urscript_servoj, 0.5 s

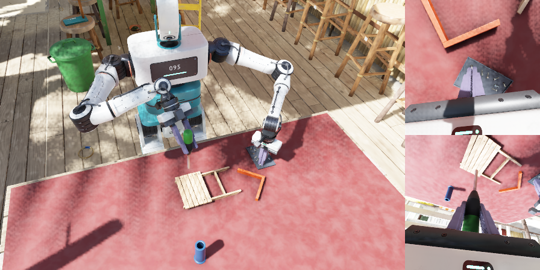R joints 87 30 -76 127 58 -91 73, 464 -31 289, 60 22 -77, -34 94 0, 35. L joints 58 63 -79 101 73 -76 166, 424 342 15, 0 -1 -100, -79 -61 1, 2. Torso joints 369. Base. Camera 1231 -249 1186, -66 23 -72, 32 95 1
servoj([1.5206, 0.5319, -1.3193, 2.2231, 1.0051, -1.5858, 1.2690]) # right
rq_move(185) # right
servoj([1.0198, 1.1009, -1.3793, 1.7558, 1.2753, -1.3220, 2.8921]) # left
rq_move(252) # left
set_torso([0.369])
set_base([0.000, 0.000, 0.0000])

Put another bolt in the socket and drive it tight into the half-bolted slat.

servoj([1.5224, 0.5313, -1.3178, 2.2240, 1.0069, -1.5880, 1.2696]) # right
rq_move(255) # right
servoj([1.0344, 1.1344, -1.3464, 1.8029, 1.3220, -1.3270, 2.8720]) # left
rq_move(255) # left
